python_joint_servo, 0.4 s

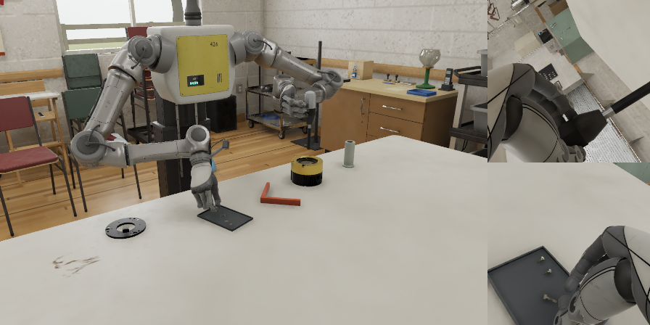R joints 21 44 -63 124 -3 -92 124, 520 -198 28, 23 24 -94, 71 -71 -1, 0, tips 18 40 123, 19 62 124, 7 47 80, -11 43 71. L joints 29 61 -65 141 -32 -55 -3, 538 154 288, 98 18 -12, -17 98 6, 28, tips 15 -29 134, 25 -73 135, 7 -72 135, -11 -71 131. Torso joints 735. Base. Camera 1480 -739 583, -78 52 -35, 56 83 -2
right.servo_j([0.370, 0.770, -1.100, 2.160, -0.059, -1.613, 2.156])
right.gripper.move(0.000)
right.move_thumb(0.018, 0.040, 0.123)
right.move_index(0.019, 0.062, 0.124)
right.move_middle(0.007, 0.047, 0.080)
right.move_ring(-0.011, 0.043, 0.071)
left.servo_j([0.511, 1.063, -1.134, 2.464, -0.566, -0.955, -0.050])
left.gripper.move(0.028)
left.move_thumb(0.015, -0.029, 0.134)
left.move_index(0.025, -0.073, 0.135)
left.move_middle(0.007, -0.072, 0.135)
left.move_ring(-0.011, -0.071, 0.131)
torso.move(0.735)
base.move(0.000, 0.000, 0.000)

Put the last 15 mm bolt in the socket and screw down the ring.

right.servo_j([0.374, 0.761, -1.109, 2.141, -0.071, -1.601, 2.154])
right.move_thumb(0.018, 0.039, 0.123)
right.move_index(0.019, 0.062, 0.123)
right.move_middle(0.007, 0.047, 0.079)
right.move_ring(-0.011, 0.043, 0.070)
left.servo_j([0.512, 1.064, -1.134, 2.466, -0.565, -0.956, -0.051])
left.gripper.move(0.012)
left.move_thumb(0.009, -0.058, 0.124)
left.move_index(0.024, -0.059, 0.131)
left.move_middle(0.007, -0.065, 0.132)
left.move_ring(-0.011, -0.067, 0.130)
